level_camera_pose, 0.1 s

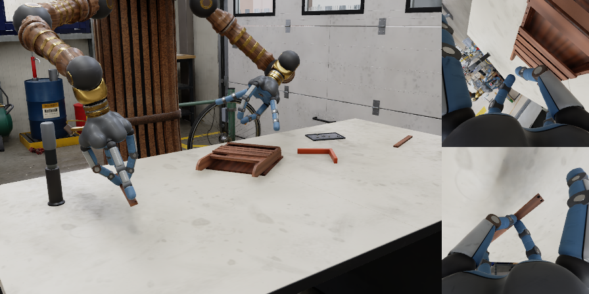R -265 390 1132, 21 97 13, 90 -24 37, 0, tips 0 -9 179, 126 0 172, 0 9 179, -131 0 170. L 74 340 1629, -63 66 -42, 38 73 57, 7, tips 0 13 179, 144 0 159, 0 -14 179, -146 0 158. Base. Camera 1266, 0 27 96, 100 2 0
R434598533521597513590476537000t500500500i500500500m500500500r500500500 L519585657437566458538573557007t500500500i500500500m500500500r500500500 B500500500

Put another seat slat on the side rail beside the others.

R443595541531593520586463536000t500504498i501500499m500493496r496500497 L517581658426547451528587541007i503500498m499500500
